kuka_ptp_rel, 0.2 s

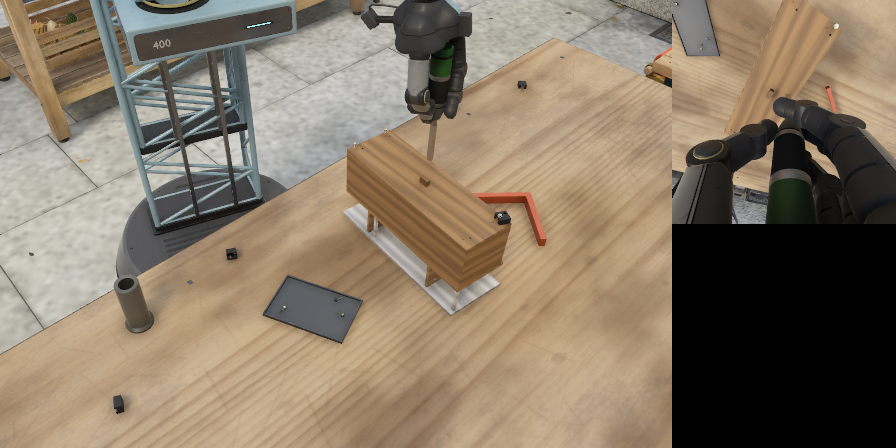R joints -7 24 22 106 -10 43 -96, 654 287 1064, 13 10 -99, -64 77 -1, 24, tips 0 -19 176, 30 -3 174, 0 28 178, -30 1 177. Torso joints 504. Base. Camera 1377 -184 1638, -65 28 -71, 39 92 0

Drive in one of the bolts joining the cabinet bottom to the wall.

PTP_REL {A1 0.43, A2 -3.98, A3 1.00, A4 5.65, A5 1.11, A6 -1.90, A7 0.58}
GRIP(8.7)
SET_index({index_x 0.0, index_y -1.2, index_z 0.7})
SET_ring({ring_x 0.0, ring_y -1.0, ring_z 0.0})
